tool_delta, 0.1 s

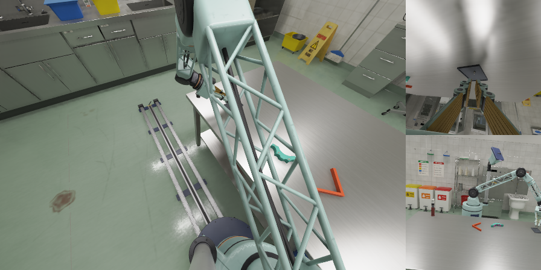R 176 608 698, 81 58 8, -10 -1 100, 13. Base. Head 38 56. Camera 666, 0 83 56, 100 0 0

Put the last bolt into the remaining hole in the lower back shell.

R501500501 B500500500
